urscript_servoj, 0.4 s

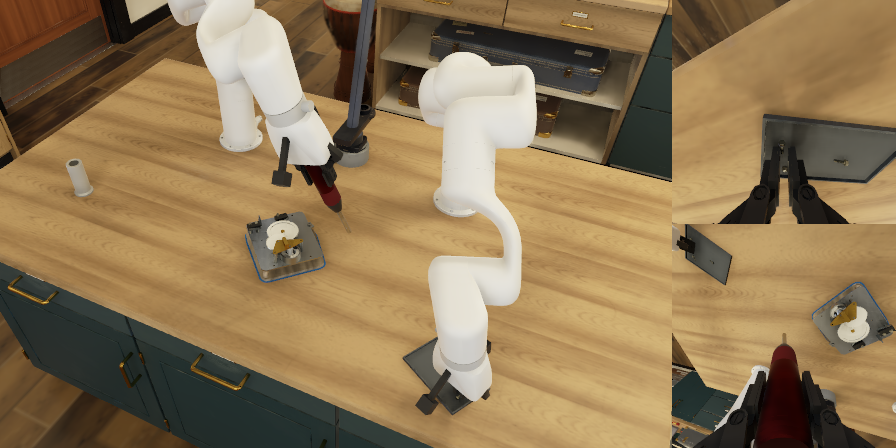R joints 27 29 21 70 10 83 43, 460 131 1067, -23 25 -94, 0 -97 -26, 36. L joints -4 42 -12 89 0 61 -38, 606 497 793, -22 9 -97, -40 -92 1, 8. Camera 1240 533 1739, -67 -31 -68, -43 90 0
servoj([0.4758, 0.4993, 0.3615, 1.2148, 0.1829, 1.4430, 0.7430]) # right
rq_move(152) # right
servoj([-0.0761, 0.7363, -0.2160, 1.5574, -0.0015, 1.0576, -0.6628]) # left
rq_move(232) # left

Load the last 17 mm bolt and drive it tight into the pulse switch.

servoj([0.4747, 0.4996, 0.3621, 1.2113, 0.1846, 1.4461, 0.7428]) # right
rq_move(197) # right
servoj([-0.0779, 0.7433, -0.2149, 1.5527, -0.0009, 1.0531, -0.6627]) # left
rq_move(228) # left
